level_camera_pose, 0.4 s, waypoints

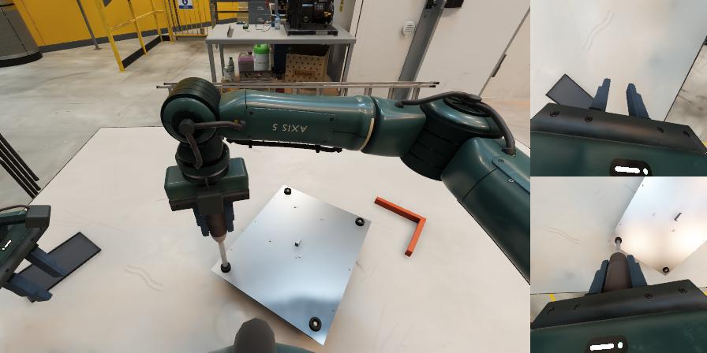R -81 335 263, 0 100 -1, 98 0 22, 30. L -362 401 195, 18 98 1, 5 0 -100, 30. Base. Camera 528, 0 65 76, 100 0 0
R480584316500600499598500522030 L410600299518598501505500400030 B500500500

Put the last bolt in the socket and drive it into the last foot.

R480584316500600499598500522001
